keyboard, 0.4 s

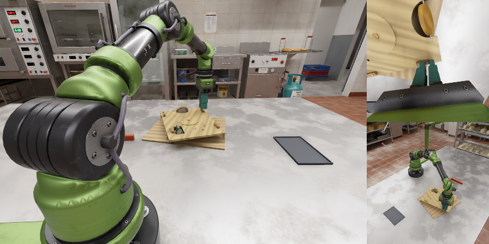R 84 255 712, 0 100 0, -17 0 99, 11. Camera 314, -1 43 90, 100 1 0

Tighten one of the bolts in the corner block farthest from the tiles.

> a1 w3 q34
